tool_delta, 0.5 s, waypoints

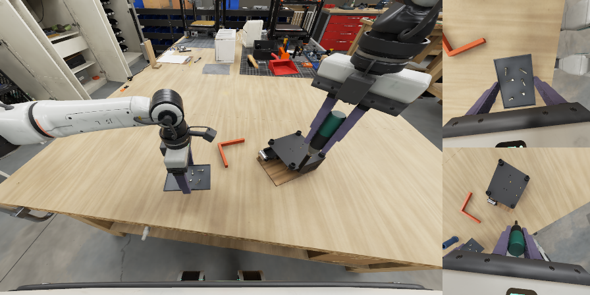R 227 248 239, -1 100 0, 67 1 -75, 30. L -109 429 259, 0 100 0, 5 0 -100, 96. Base. Head 0 48. Camera 517, 0 74 67, 100 0 0

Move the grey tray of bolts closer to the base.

R500501499500500500470 L532517538500501536490 B500500500
